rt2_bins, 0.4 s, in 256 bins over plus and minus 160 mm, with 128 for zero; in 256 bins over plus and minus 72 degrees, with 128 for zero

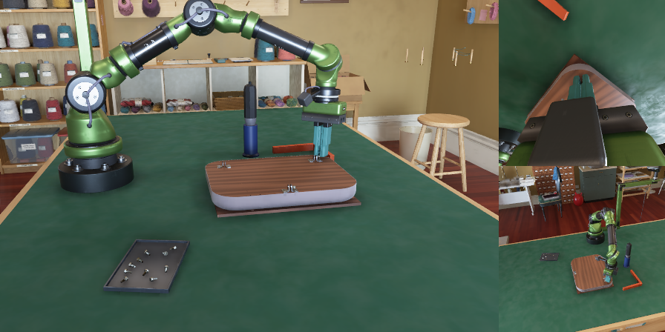R 542 -56 59, -6 -7 -100, 77 -63 0, 5. Camera 200 -1078 375, 15 94 -32, 99 -16 -1

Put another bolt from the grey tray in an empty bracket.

0 127 129 128 128 128 128 242
